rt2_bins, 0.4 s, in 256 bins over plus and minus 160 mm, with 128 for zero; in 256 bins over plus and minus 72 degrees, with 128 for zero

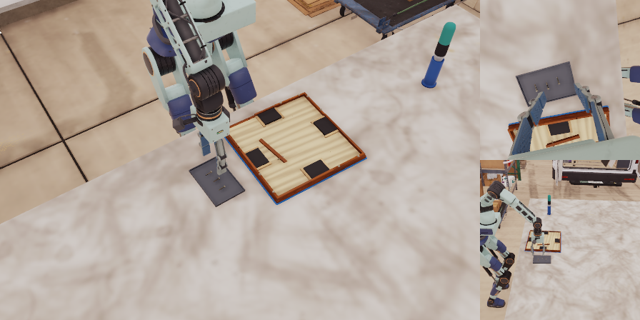R 462 -234 60, 0 0 -100, -100 0 0, 70. Base. Camera 1214 -636 1099, -53 34 -78, 56 83 -1

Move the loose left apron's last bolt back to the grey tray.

0 128 128 130 128 128 128 126 128 128 128
